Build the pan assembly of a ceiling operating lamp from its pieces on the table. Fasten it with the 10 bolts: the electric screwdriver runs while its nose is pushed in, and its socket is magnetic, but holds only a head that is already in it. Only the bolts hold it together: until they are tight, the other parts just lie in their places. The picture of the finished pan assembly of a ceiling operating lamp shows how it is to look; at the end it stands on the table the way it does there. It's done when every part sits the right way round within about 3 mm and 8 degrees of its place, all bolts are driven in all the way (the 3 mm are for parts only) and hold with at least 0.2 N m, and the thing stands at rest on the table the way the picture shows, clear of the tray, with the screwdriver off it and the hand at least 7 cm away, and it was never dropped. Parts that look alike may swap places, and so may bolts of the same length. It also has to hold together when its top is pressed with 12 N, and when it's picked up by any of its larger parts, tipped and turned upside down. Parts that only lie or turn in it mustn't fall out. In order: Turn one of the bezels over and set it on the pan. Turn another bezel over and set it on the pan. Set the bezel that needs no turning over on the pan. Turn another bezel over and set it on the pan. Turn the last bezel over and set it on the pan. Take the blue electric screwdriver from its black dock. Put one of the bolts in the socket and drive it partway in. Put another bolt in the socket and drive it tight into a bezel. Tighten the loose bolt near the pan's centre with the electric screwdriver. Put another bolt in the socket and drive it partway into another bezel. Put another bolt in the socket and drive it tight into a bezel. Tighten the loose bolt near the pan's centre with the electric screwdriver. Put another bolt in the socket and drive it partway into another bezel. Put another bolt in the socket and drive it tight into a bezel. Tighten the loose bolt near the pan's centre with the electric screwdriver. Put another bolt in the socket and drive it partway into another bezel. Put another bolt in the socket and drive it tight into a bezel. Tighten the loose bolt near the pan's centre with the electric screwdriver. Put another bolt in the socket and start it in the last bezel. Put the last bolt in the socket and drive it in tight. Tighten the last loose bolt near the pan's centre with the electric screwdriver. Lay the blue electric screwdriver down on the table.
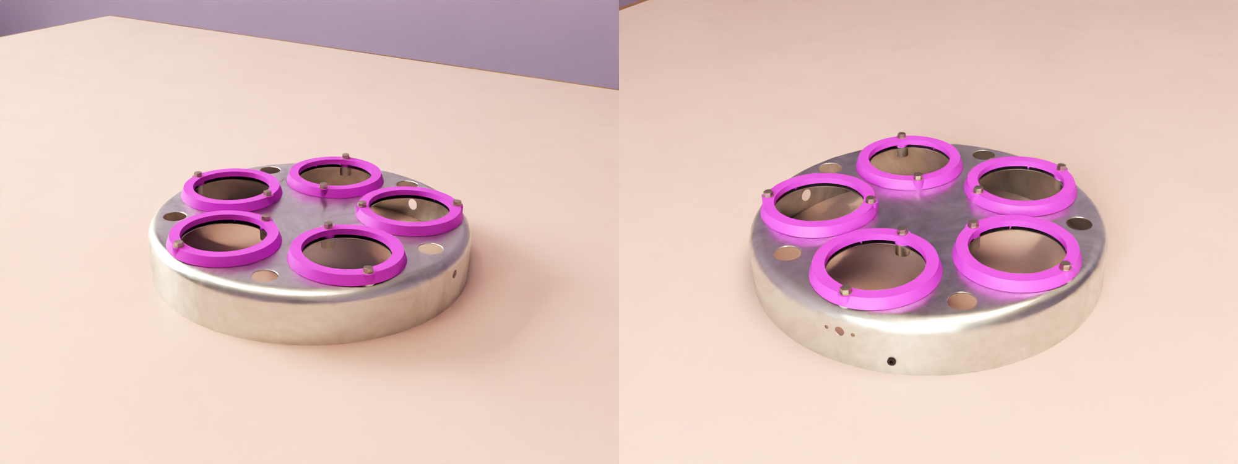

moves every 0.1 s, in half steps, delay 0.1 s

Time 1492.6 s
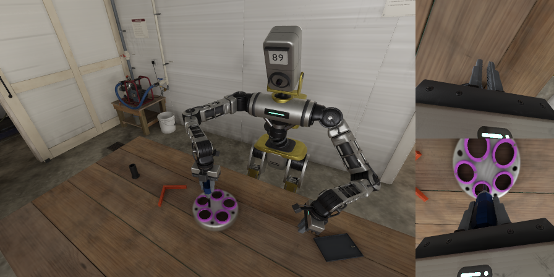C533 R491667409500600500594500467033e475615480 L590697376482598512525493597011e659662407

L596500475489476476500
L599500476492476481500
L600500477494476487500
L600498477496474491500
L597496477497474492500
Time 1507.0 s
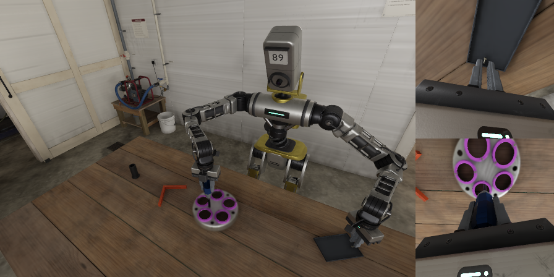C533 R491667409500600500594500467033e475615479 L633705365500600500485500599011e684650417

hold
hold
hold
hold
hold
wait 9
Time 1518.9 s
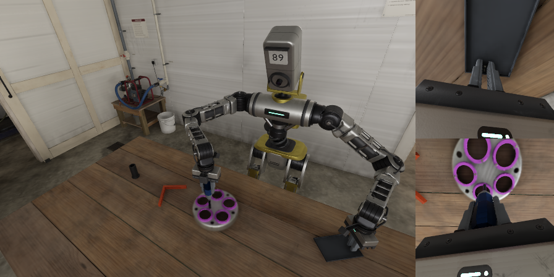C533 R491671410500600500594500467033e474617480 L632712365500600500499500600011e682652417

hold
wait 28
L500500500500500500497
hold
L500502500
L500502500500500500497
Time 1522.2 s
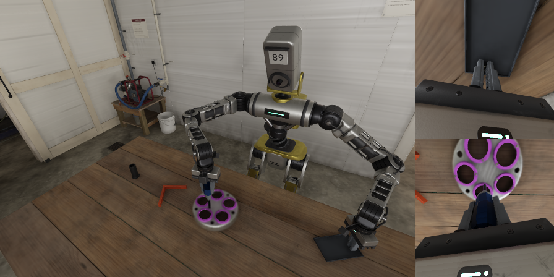C533 R491671410500600500594500467033e474617481 L632712365500600500499500600007e682652417

hold
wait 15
L498498501
R500500500 L493484500
R500502500 L487476499
R500502500 L484488498
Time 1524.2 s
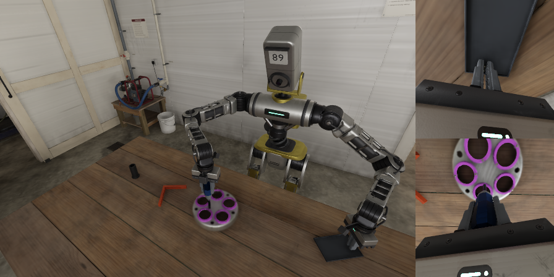C533 R491671410500600500594500467033e474617481 L631709365500600500499500600006e682652417

R502502499 L483506499
L488514500
R500500500 L496512501
R500500500
R500502500 L501502502500500500505
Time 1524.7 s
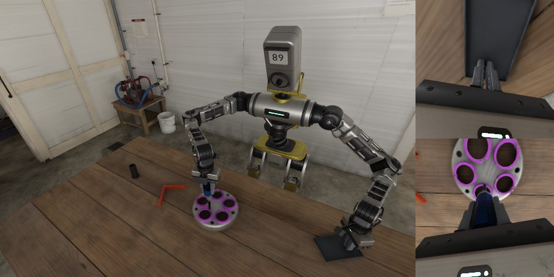C533 R491672410500600500594500467033e474617480 L629711365500600500499500600006e680654416

L500502500
hold
hold
L503498501
L508498502
L514498500
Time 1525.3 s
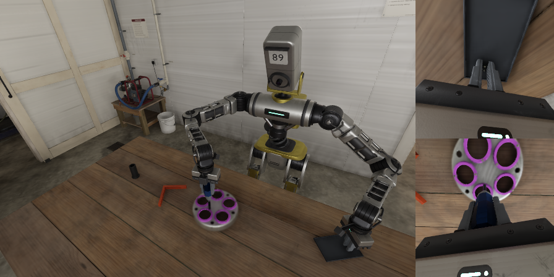C533 R491672410500600500594500467033e475617480 L629711365500600500499500600011e680653416

L514500500
L512502500
L507504500
hold
hold
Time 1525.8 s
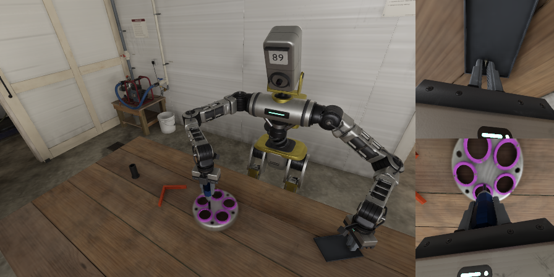C533 R491672410500600500594500467033e475617480 L632712365500600500499500600011e682652417

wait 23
L503502501
L503504501500500500489
hold
hold
hold
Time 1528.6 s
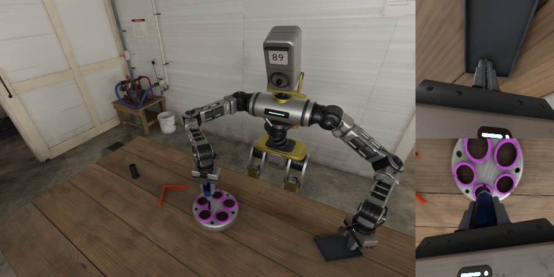C533 R491672410500600500594500467033e474617480 L632712365500600500499500600002e682652417

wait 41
L501498502
L500478500
R499500498 L489456502501500502500e508484487
R502500499e500496500 L463444512504504507500
L436450523508510512500
R503500501 L413470531511512517500
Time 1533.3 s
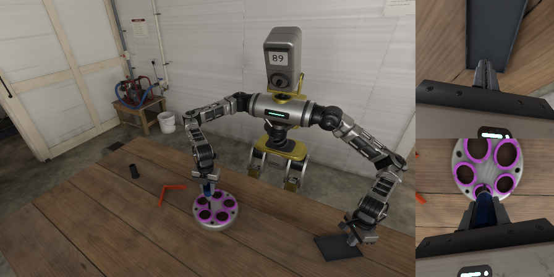C533 R491672410500600500594501467033e475617480 L627702367497600502501498600002e681650414

L400490537513514520500
R501500502 L397494539511514521500
L398494541511514521500
R498500501 L398492538510514522500
L400492534510514522500
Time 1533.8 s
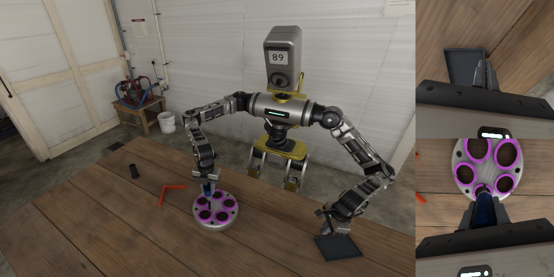C533 R491672410499600500594501467033e474617480 L601699377480597514515489598002e667661411

R499504498 L400492534510514522500
R500506500 L397494536510514522500
R500508500 L398494538508512523500
R500510500 L400494537508512523500
L399492535508512523500
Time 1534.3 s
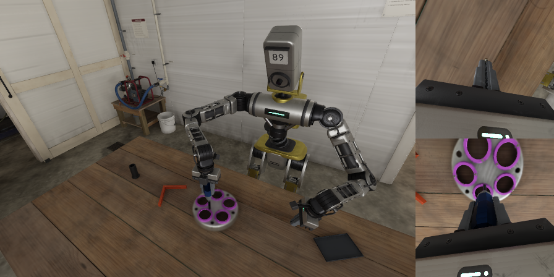C533 R491672410500600500594500467033e474617480 L574697387464590526530485594002e651668410

L396490535507512522500
L397490536505512523500
R498506501 L400492537506512524500
L400492537506510524500
R497508499 L400492537505510526500
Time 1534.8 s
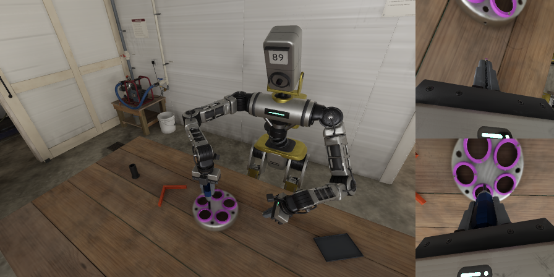C533 R491673410500600500594500467033e474617480 L547695397449578537544487589002e632673412

R499508498 L400492537505510526500
L400494537505510526500
L397492536505508526500
R502506499 L399490535504508524500e435502514
L405490534504508524500
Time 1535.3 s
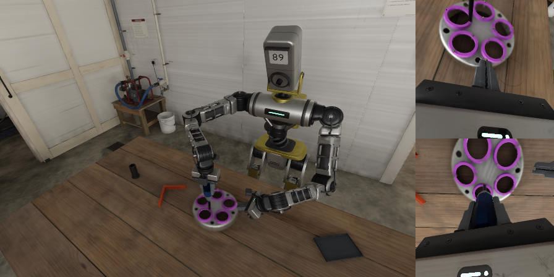C533 R491673410500600500594500467033e475618480 L519693408437563545554494584002e614673416

L417498530503506522500
L435512526501502516500
R500506500 L455530520500500507500
L471538514
L481538510500500500500
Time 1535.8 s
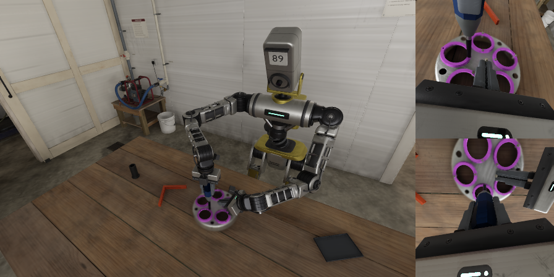C533 R491673410500600500594500467033e475618480 L502696415431553549558500582002e603672421

R500504500 L490530507
R500500500 L497522502
R500498500 L500518500
L500514500
hold
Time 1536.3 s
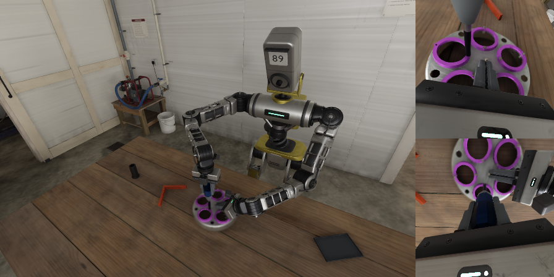C533 R491672410499600500594500467033e474618480 L500702416431553549558500581002e602672422

hold
L502512499
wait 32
R500498500
R500494500
R500490500
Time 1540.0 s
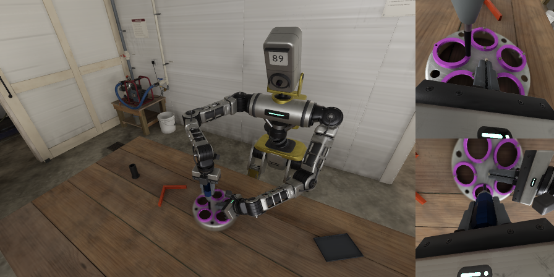C533 R491672410499600500594500467033e474618480 L500702416430552549558500581002e602673422

R499486498
R499480498
R499476498e500482500
R500476500 Le500498500
hold
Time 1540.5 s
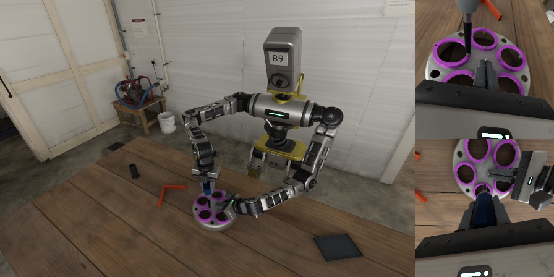C533 R491668410500600500594500467033e474615480 L499702416430552549558500581002e601671422

R500498500
hold
hold
hold
hold
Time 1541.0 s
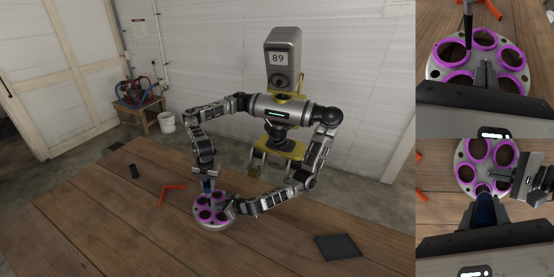C533 R491667410500600500594500467033e474615480 L499702416430552549558501581002e602672422

hold
hold
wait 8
R499496498
R499482498 L502498499
R501462497 L503482498
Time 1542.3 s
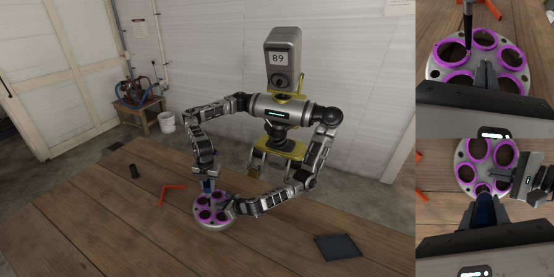C533 R491666410500600500594500467033e474615480 L500702416431553549558500582002e602672422

R511446495 L511462491
R528442491e509468485 L524450482
R544460483 L546456468e535504477
R555484478e521488467 L564470456
R560502475 L574496449e554520477
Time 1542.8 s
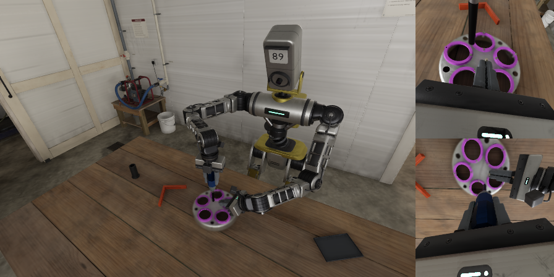C533 R500656407500600500594500467033e478610475 L509692409431554549558500582002e609672418

R563498473e528492462 L574508449
R566508476 L567524456504500502500e547518488
R565502472e532494462 L553514460505500508500
R565506474 L538516475509500513500e525512502
R563500473e538494463 L522506486512500518500
